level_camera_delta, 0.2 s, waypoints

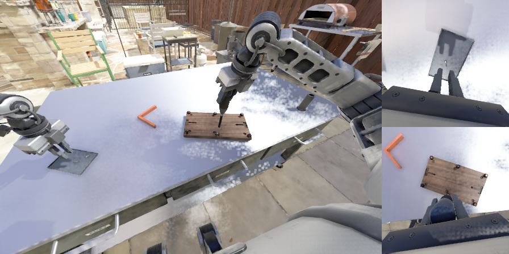R 120 247 390, -15 95 29, 88 0 47, 34. L -458 398 262, -1 100 -1, 8 1 100, 15. Base. Head -18 45. Camera 466, 0 71 71, 100 0 0

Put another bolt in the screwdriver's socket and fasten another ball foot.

R500499500500500500490 L502504500500470500503 B500500500
